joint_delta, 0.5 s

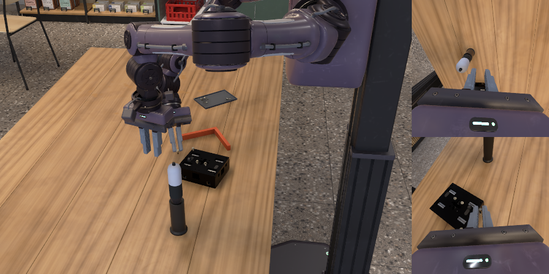R joints 76 25 -115 76 -33 31 -144, 452 10 87, -26 63 -73, 93 37 0, 8. L joints 115 55 -123 111 -73 9 37, 448 269 252, 0 0 -100, 96 -28 0, 20. Torso joints 804. Base. Camera 144 1197 896, 15 -83 -53, -99 -17 -3

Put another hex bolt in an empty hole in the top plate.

R478463507488511474516492 B500500500
